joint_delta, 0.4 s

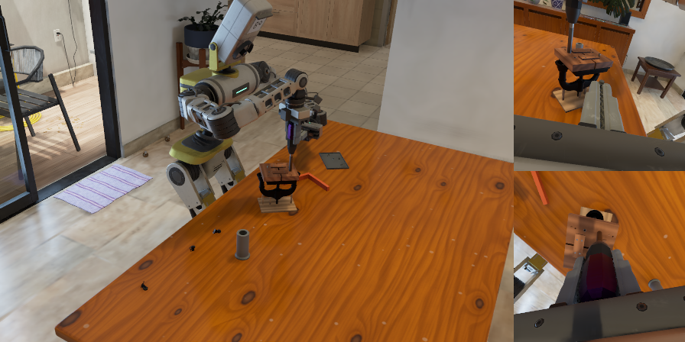R joints 99 37 -75 105 -78 107 6, 405 -135 276, 1 1 -100, 90 -43 0, 32. L joints 19 58 -40 121 -43 44 -83, 329 64 178, 0 -100 -8, -100 0 -1, 2. Torso joints 356. Base. Camera 1086 -1568 993, -44 77 -47, 86 51 3

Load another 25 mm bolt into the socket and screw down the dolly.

R581492443480558478511490 L504503501504501498507498 T496 B500500500
